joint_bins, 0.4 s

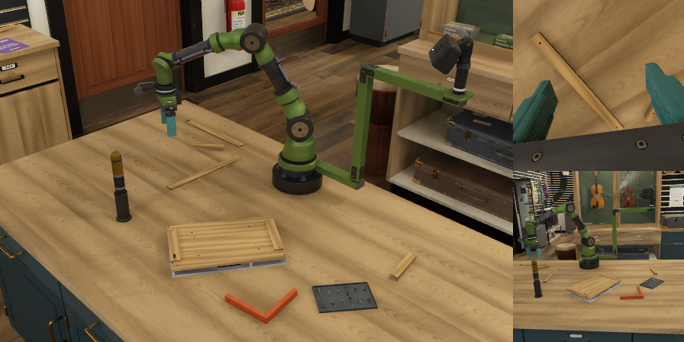R joints 47 23 -10 92 -18 78 126, 252 -356 171, 0 0 -100, -44 -90 0, 94. Camera 1329 1145 1051, -61 -61 -50, -71 70 0

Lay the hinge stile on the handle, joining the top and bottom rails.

128 125 129 139 131 118 126 205
